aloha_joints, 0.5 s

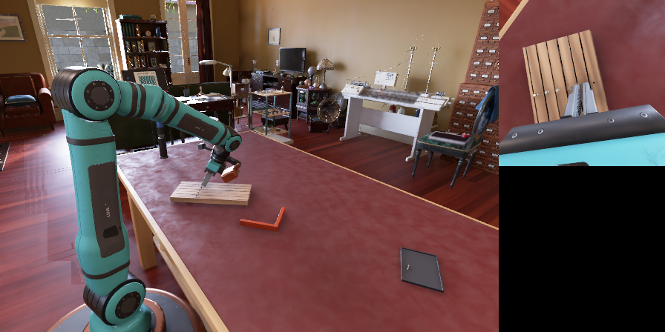R joints 14 0 120 25 77 50, 554 -32 42, -13 46 -88, 96 28 0, 6. Base. Camera -397 -642 578, 85 36 -38, 39 -92 0
[0.250, -0.008, 2.102, 0.434, 1.343, 0.865, 0.05, 0.000, 0.000, 0.000]

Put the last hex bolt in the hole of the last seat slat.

[0.250, -0.007, 2.101, 0.435, 1.345, 0.866, 0.19, 0.000, 0.000, 0.000]
